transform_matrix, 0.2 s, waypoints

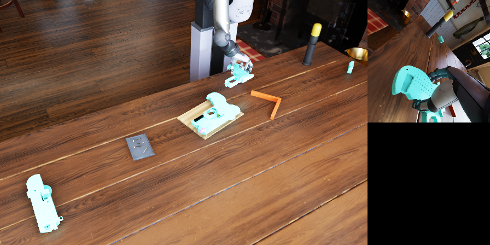R 392 -216 81, 2 -1 -100, 38 92 0, 54, tips 14 7 105, 20 73 105, 6 74 105, -9 36 47. Base. Camera 1328 -1063 884, -64 38 -67, 51 86 1
matrix: -0.924 0.381 0.023 0.392 0.381 0.924 -0.009 -0.216 -0.025 0.000 -1.000 0.081; gripper: 0.054; thumb: 0.014 0.007 0.105; index: 0.020 0.073 0.105; middle: 0.006 0.074 0.105; ring: -0.009 0.036 0.047
base: 0.000 0.000 0.000

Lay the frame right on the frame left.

matrix: -0.924 0.381 0.034 0.416 0.381 0.925 -0.015 -0.267 -0.037 -0.001 -0.999 0.087; gripper: 0.039; thumb: 0.014 0.026 0.103; index: 0.019 0.063 0.105; middle: 0.005 0.064 0.104
